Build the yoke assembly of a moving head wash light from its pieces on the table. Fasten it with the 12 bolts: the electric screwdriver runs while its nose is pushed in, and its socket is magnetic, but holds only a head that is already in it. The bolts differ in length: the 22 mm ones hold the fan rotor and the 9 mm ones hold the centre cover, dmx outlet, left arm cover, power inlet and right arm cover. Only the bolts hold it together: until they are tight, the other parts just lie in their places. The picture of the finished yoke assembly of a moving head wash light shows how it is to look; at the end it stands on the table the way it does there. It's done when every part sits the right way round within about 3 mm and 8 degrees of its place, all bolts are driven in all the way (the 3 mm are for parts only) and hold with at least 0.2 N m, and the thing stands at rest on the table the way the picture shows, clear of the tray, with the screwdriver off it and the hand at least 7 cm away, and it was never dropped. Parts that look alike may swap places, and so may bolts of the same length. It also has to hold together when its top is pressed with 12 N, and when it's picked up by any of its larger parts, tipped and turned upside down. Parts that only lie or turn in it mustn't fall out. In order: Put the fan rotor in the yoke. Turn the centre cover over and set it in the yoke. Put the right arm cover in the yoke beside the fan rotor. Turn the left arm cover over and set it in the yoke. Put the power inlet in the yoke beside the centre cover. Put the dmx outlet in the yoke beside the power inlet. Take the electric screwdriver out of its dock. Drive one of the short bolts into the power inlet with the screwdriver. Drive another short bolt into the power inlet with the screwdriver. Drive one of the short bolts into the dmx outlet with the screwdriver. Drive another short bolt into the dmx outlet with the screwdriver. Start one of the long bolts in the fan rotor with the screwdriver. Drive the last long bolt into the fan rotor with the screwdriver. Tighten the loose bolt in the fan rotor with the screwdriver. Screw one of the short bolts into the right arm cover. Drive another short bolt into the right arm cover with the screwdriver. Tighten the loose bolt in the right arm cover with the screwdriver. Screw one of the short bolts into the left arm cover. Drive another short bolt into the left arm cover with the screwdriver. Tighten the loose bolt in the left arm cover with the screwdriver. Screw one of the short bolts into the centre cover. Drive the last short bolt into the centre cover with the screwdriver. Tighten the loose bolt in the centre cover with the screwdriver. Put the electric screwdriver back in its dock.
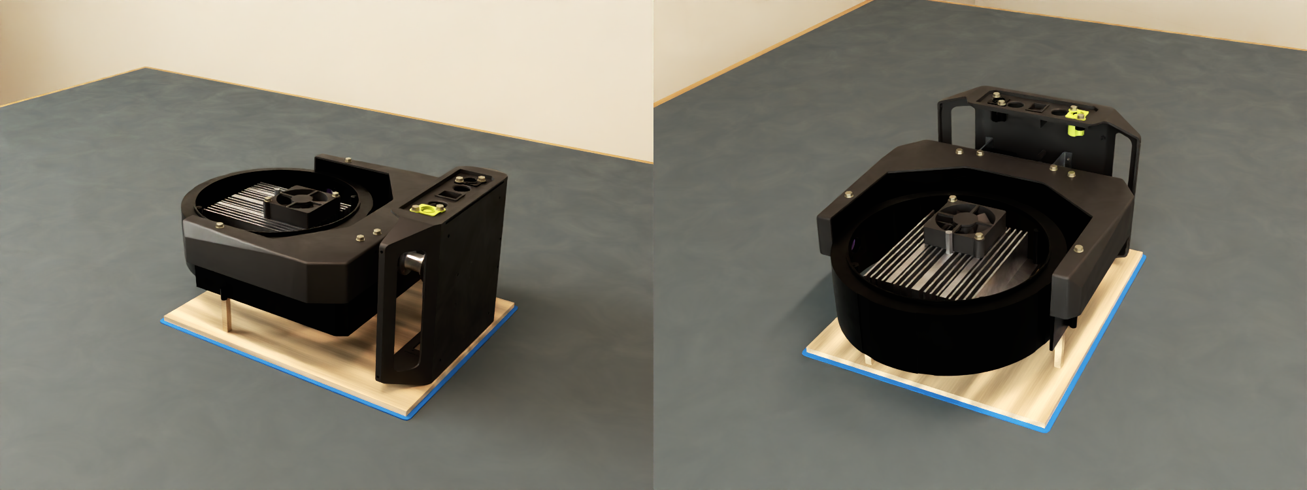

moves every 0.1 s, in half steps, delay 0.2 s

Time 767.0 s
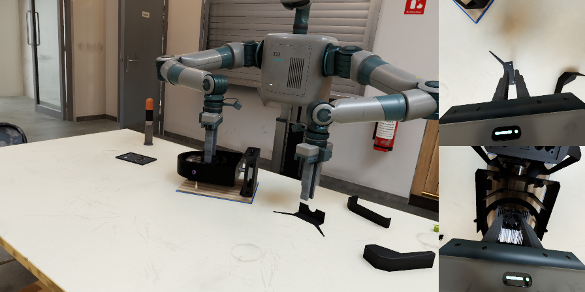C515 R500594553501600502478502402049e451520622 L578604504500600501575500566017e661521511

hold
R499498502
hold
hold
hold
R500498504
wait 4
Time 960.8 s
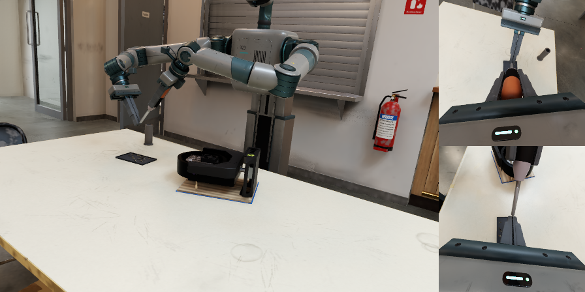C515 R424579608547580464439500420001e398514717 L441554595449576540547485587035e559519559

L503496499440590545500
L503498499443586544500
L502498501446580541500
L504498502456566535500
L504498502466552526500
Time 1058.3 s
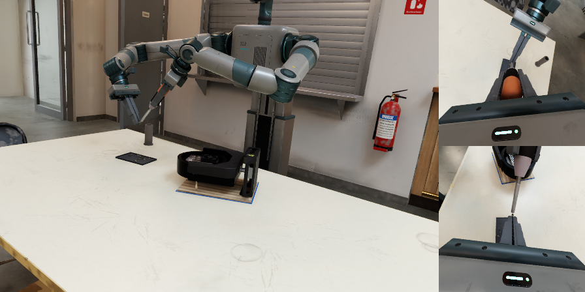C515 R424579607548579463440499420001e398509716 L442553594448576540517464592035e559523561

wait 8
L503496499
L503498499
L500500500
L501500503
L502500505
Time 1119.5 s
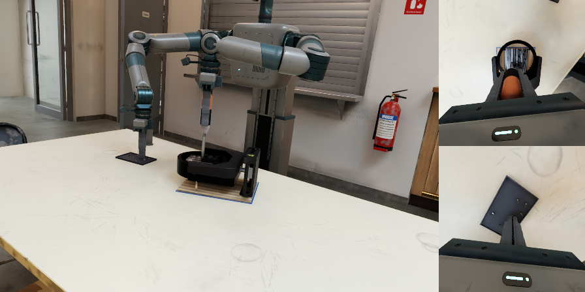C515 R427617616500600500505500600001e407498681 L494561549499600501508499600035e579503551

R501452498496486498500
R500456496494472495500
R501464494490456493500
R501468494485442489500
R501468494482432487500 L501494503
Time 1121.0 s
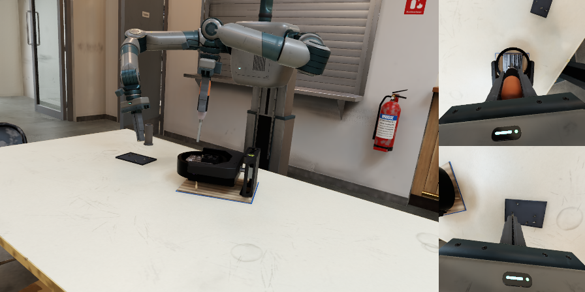C515 R426596611526594478416533542001e399496703 L488548555490599508507493599035e577498551

R498466495460432501500 L398492590526500534500
R498466495458434505500 L392500593527500537500
R499466493457434507500 L390500597527500537500
R501466492457436507500 L393502596527498537500
R502464490455436508500 L403506588524498533500
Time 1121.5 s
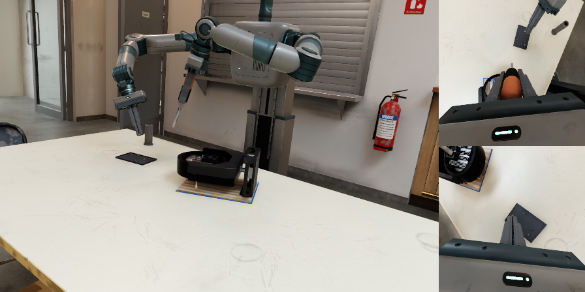C515 R425589610538587469407536487001e398501712 L467545574467591526511477597035e570508554

R501466492454438510500 L419516577522498530500
R501468494454442510500 L438526560514500522500
R503470493456448509500 L453530545509500513500
R504474495462456507500 L472528529
R504478495469464506500 L484520517
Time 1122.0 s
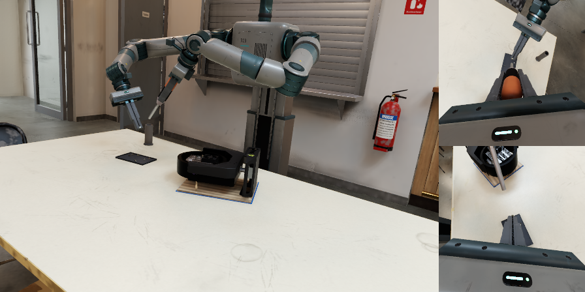C515 R425583608548578461423517439001e399507717 L448548590450577539517465592035e563520560

R503482497478474505500 L494510508
R503486497485484504500 L501502503
R503488499492492503500
hold
hold
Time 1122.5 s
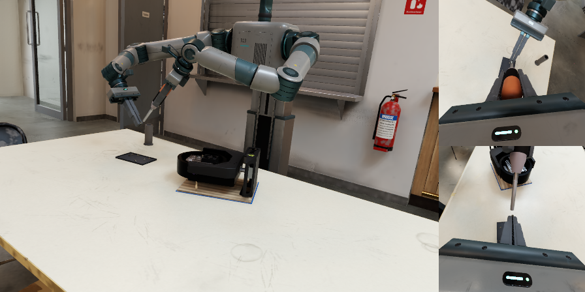C515 R425579607554573458438501421001e399510718 L445552593449576540517464592035e562522561

hold
hold
R504498500
hold
R504498500
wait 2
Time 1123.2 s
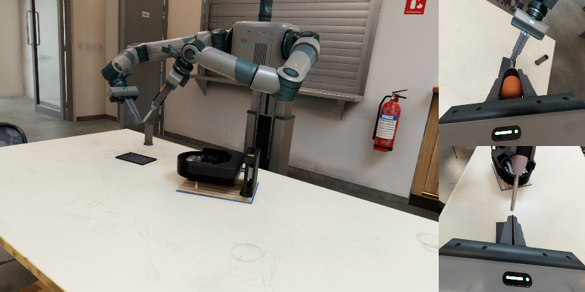C515 R425579607554573458439500421001e399510718 L445553593449576540517464592035e562522561

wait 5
L500498500501500503500
L497500501502500505500
L496502500504502506500
R502496501 L496502500506502507500
hold
hold
L502496501
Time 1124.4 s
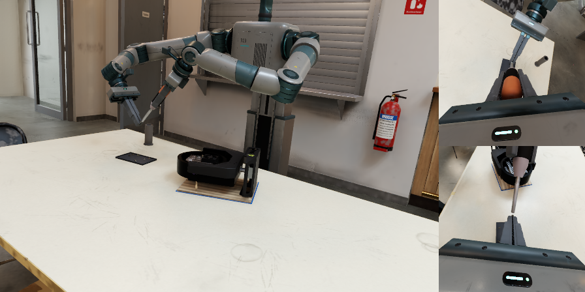C515 R425579607554573458439500421001e399510718 L443553593447574542519462591035e562524562

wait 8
L504496502
L501498503
L501500503
L501504503
hold
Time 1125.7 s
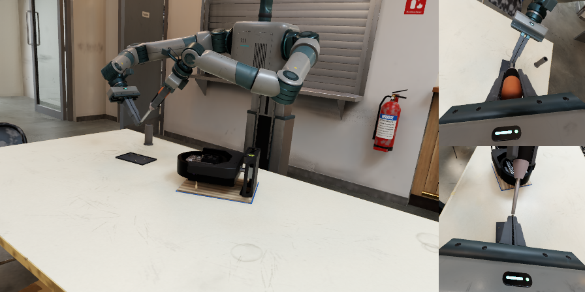C515 R425579607554573458439500421001e399510718 L443554593446573542519462590035e562524562

L503502503
hold
L502498505
hold
L501498503
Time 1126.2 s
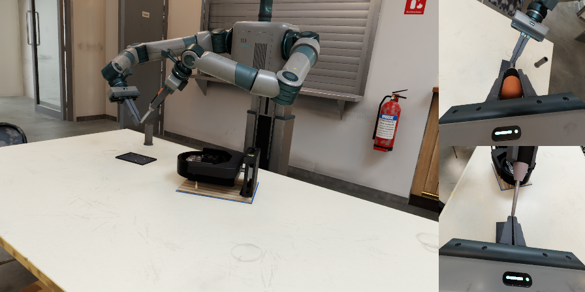C515 R425579607554573458439500421001e399510718 L443555594446573542519462590035e562525563

L500498500496506505500
L500500500490516508500
L502498501476532518500
L504498502463550527500
L504496502451566539500
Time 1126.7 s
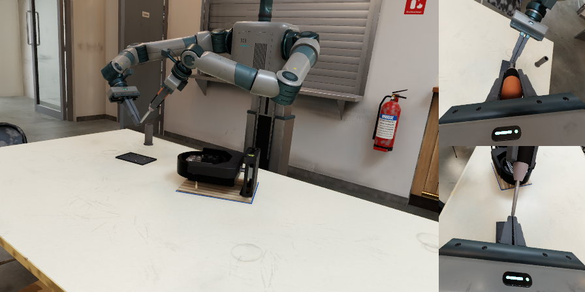C515 R425579607554573458439500421001e399510718 L442555593446573542525466591035e561525563

L503496499444578545500
L503496499439584547500
L503496499438588549500
L502496501439584547500
L502498501444578545500
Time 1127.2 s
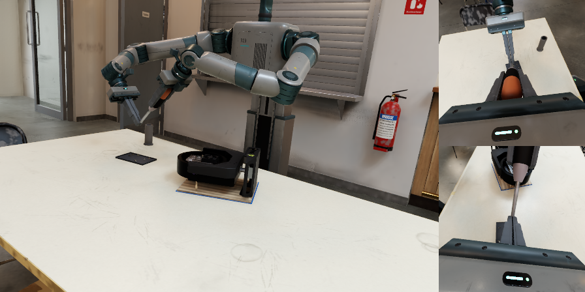C515 R425579607554573458439500421001e399510718 L442555593446573543571511570035e562524562

L502496501452566538500
L502498501463552529500
L502496501476534518500
hold
hold
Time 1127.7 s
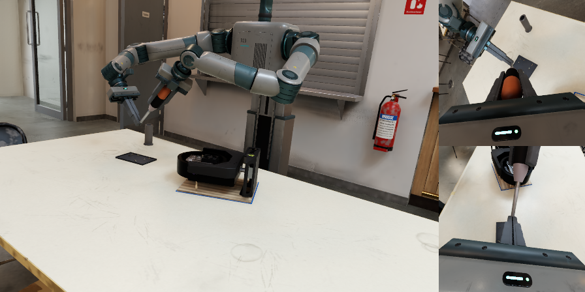C515 R425579607554573458439500421001e399510718 L442555593447573543584551518035e561524562

hold
hold
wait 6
R504498500500500500514
R504498500500500500507
hold
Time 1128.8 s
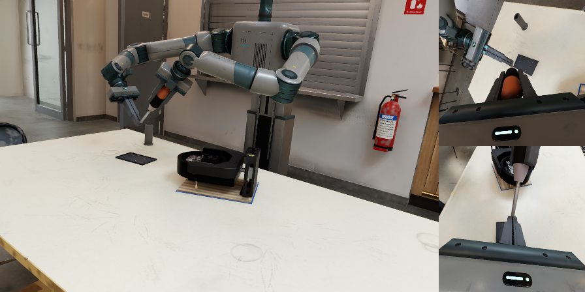C515 R425579607554573458439500421001e399510718 L442555593447573543584553513035e561524562

L504496502499500502500
hold
R500494504
R497490507
R494488508
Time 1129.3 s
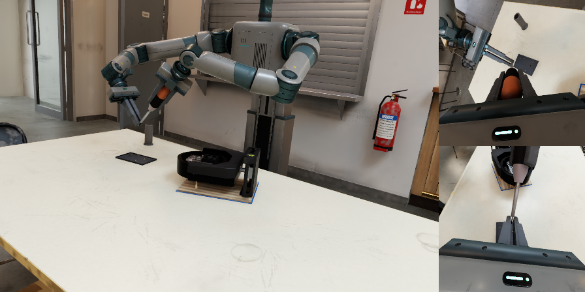C515 R425579607554573458439500421007e399510718 L442555594447573543583554512035e561524562

R495488506
hold
R501494503
hold
hold
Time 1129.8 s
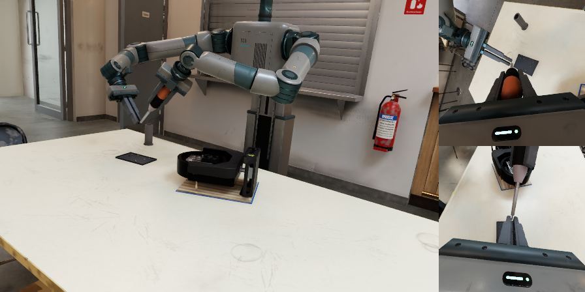C515 R424577608554573458439500421007e399509719 L442555594447573543583554512035e561524562

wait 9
R504498500500500500505
R504502500504500502500 L508490497
R506508501509504504500 L514484493
R508522501523510508500 L528476482502494495500
R511538500536516512500 L541476473503484488500
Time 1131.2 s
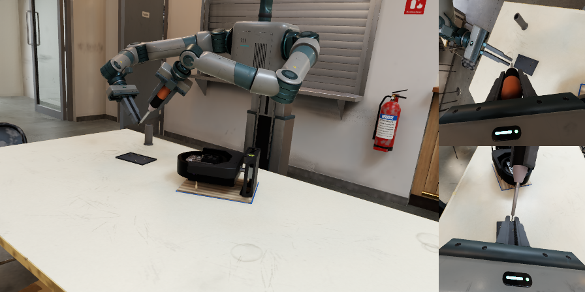C515 R424578608554573459439501421012e399509718 L442555593447573543584554512035e562523562

R513554501550520516500 L558478458504472476500
R514564502558526522500 L573486445506460468500
R515568505561530526500 L586490436507452459500
R517568506562532528500 L594492437508446458500
R516566507562532533500 L601486438507444455500
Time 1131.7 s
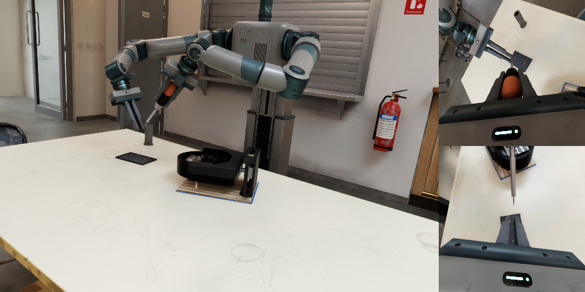C515 R426588608542588477428517433012e400504704 L452551586451579536587541528035e569517557

R516566507561532534500 L605486438507442455500
R516562507557532535500 L606484436507442455500
R515558507550530534500 L605486433505440456500
R515548507542526532500e569514386 L602484434501440459500
R513540506536522527500 L600482435498440462500
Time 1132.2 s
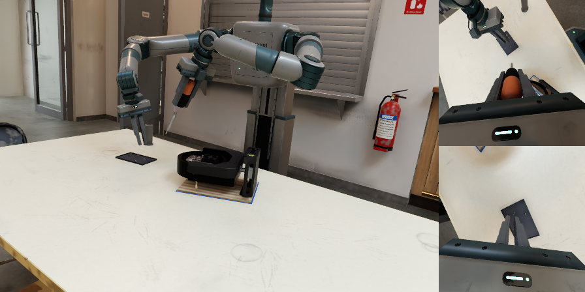C515 R429602609520597511411523461012e410504678 L473550572467591524576511564035e579507552

R511528505528516521500 L598484450496442465500
R506520505519512515500 L595488464493442468500
R502512505 L594496481491444472500
R500504504 L590500495490446474500
L582506498490452478500
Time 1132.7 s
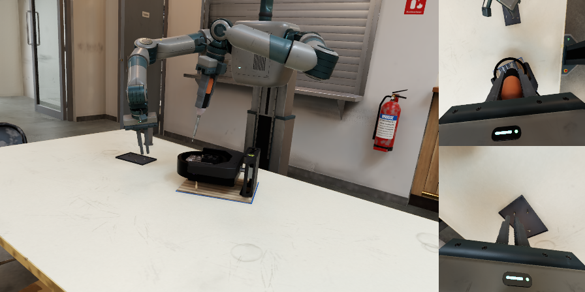C515 R431610610507594532403514479012e420506664 L493548560484598511542496591035e588499550

L567514498491460481500
L548516491493470486500
L532514488496478489500
L518506490496488494500
L511500496497494497500
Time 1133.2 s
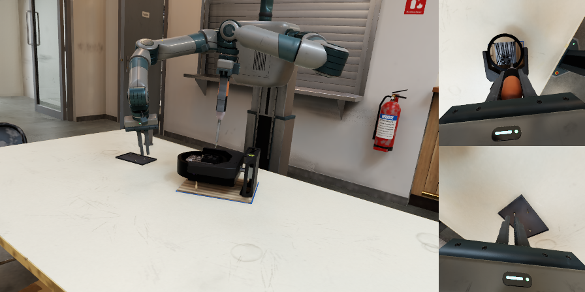C515 R431610610506594533403513479012e421507663 L508551558497600502512499599035e593499549

L504496502
hold
hold
hold
hold
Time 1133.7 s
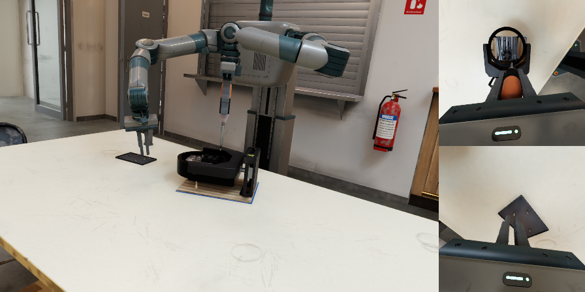C515 R431610610506594533403514479012e420507663 L510552557499600500508500600035e594499549

hold
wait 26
R501500503
R499504502502502501500
R497508503
R497510503
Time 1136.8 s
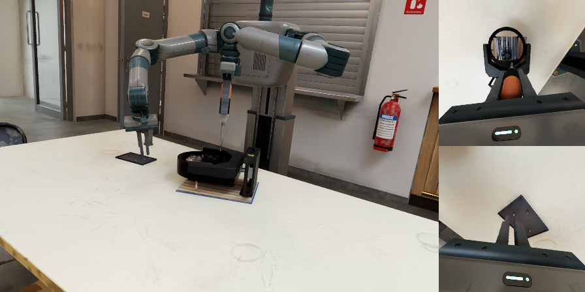C515 R431611610506594533403513479012e421507663 L510552557499600500508500600035e594499549

R496512505499502502500
R496512505
R498510505
R498510504
R500508504
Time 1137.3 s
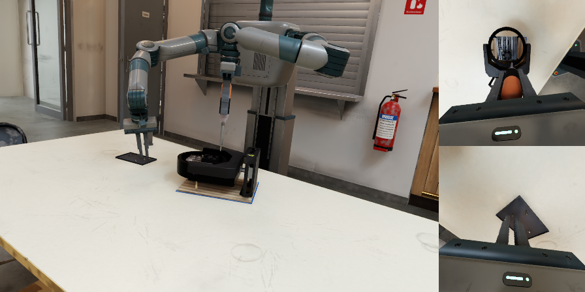C515 R430614610506594533403513481012e421509663 L510552557499600500508500600035e594499549

R501508503
R501508503
R501508503
hold
R500502504
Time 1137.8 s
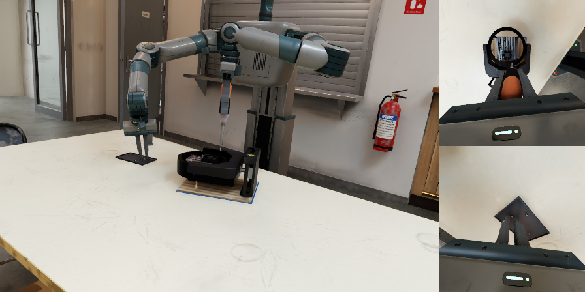C515 R430616610506594533403513481012e422510663 L510552557499600500508500600035e594499549

R500500504500500500495
hold
R503502503
hold
R501500503500500500497
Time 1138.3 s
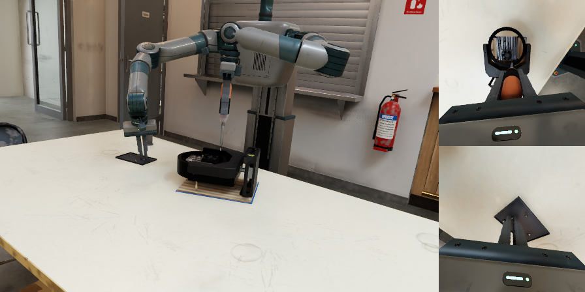C515 R430616610506594533403513481006e422510663 L510552557499600500508500600035e594499549

R499498502
R497498501
R494496499500500500507
R492496499499500502515
R494496499499500502504
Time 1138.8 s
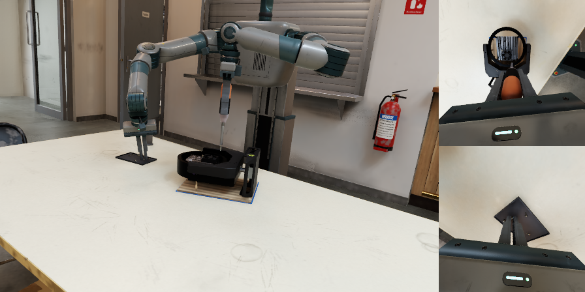C515 R430616610506594533403513481006e422511662 L510552557499600500508500600035e594499549

hold
hold
hold
hold
hold
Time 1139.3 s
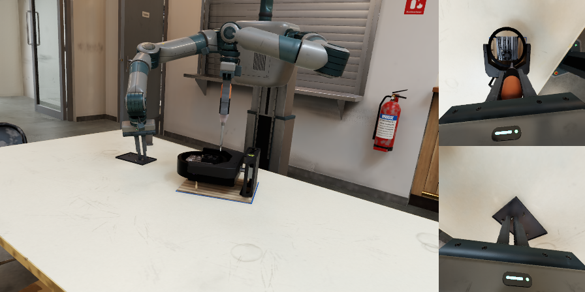C515 R429616610505594533403512481010e423510662 L510552557499600500508500600035e594499549

hold
hold
hold
hold
hold
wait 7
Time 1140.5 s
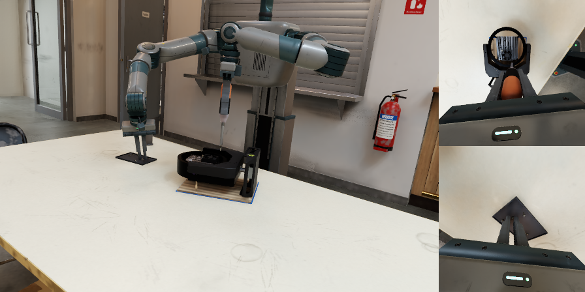C515 R429616610505594533403512481010e422510662 L510552557499600500508500600035e594499549

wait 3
R503498503498502499500
R503498503494504499500
R502500505488506503500
R499500506480510504500
R500502509475512506500
R499502508473514507500
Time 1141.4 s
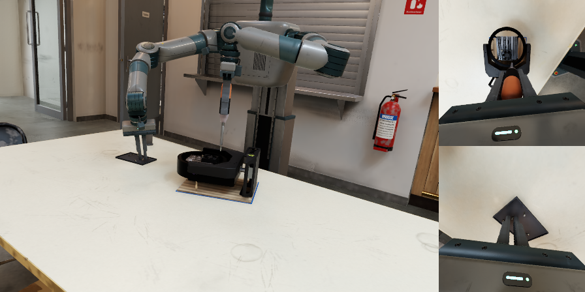C515 R429616610505596529402511483010e419509666 L510552557499600500508500600035e594499549

R502502510473514507500
R503500508472516505500
R503500508474514504500
R501500507479512503500
R500500504483508503500
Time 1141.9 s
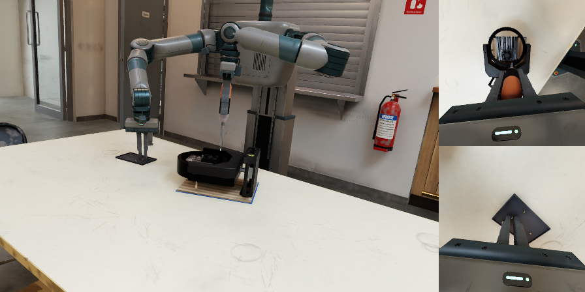C515 R429617611502600510400503492010e411506678 L510552557499600500508500600035e594499549

R500500504
R501502503495502502500
R499504502497502501500
hold
hold
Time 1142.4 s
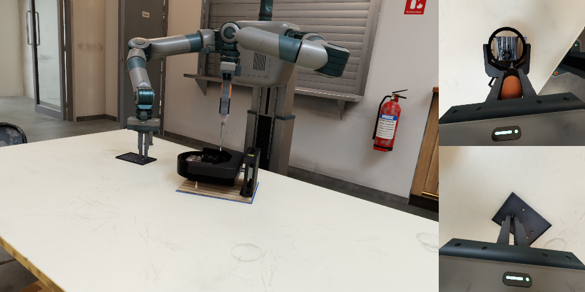C515 R429617612500600500400500496010e409506682 L510552557499600500508500600035e594499549

hold
R499502502500500500490
hold
hold
hold
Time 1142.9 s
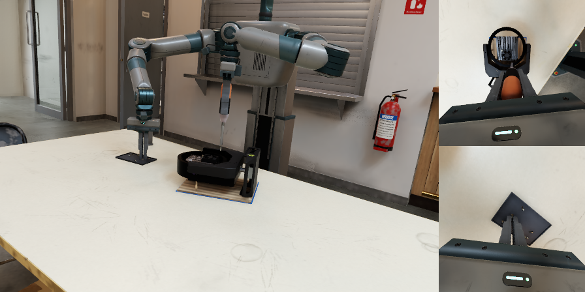C515 R429617612500600500400500497001e408506682 L510552557499600500508500600035e594499549

R501502503
hold
hold
hold
hold
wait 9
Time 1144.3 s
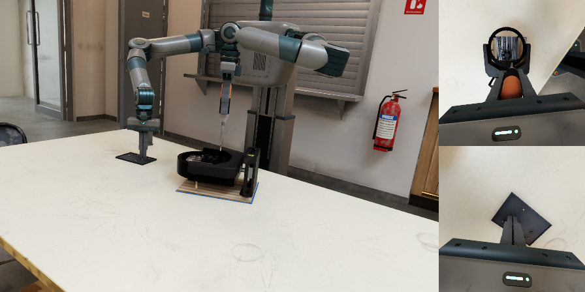C515 R429617612500600500400500497001e409506682 L510552557499600500508500600035e594499549

hold
hold
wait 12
L499500502
L495508502
L490516502
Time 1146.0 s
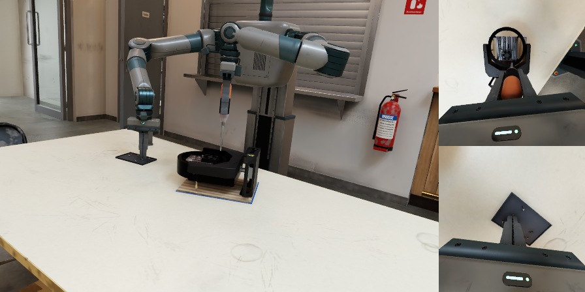C515 R429617612500600500400500497001e409506682 L510552557499600500508500600035e594499549

L488520503
L489516504
L491508505
hold
hold
